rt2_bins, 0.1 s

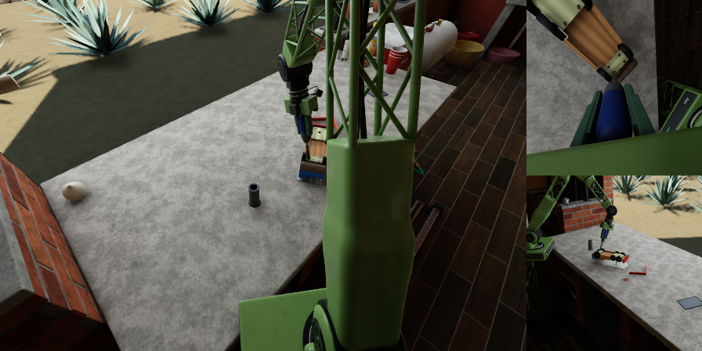R 685 -68 196, -28 -20 -94, -75 -57 35, 33. Base. Head -8 48. Camera 19 184 739, 66 -9 -74, -14 -99 0

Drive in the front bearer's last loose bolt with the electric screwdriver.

0 129 129 133 128 128 128 255 128 128 128 128 128
